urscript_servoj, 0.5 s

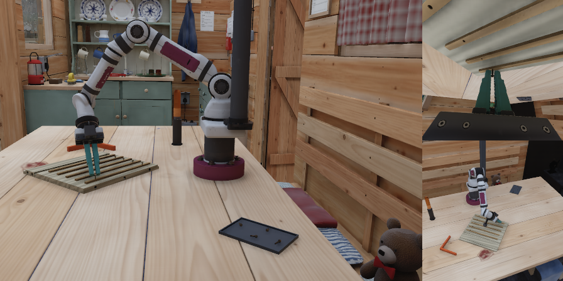R joints 6 53 94 22 70 -163, 385 97 802, -20 60 -78, -95 -31 1, 6. Camera 188 1221 1149, -13 -97 -22, -99 12 2
servoj([0.1093, 0.9194, 1.6396, 0.3858, 1.2226, -2.8514])
rq_move(235)

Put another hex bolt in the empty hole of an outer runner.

servoj([0.1098, 0.9295, 1.6372, 0.3913, 1.2155, -2.8553])
rq_move(255)
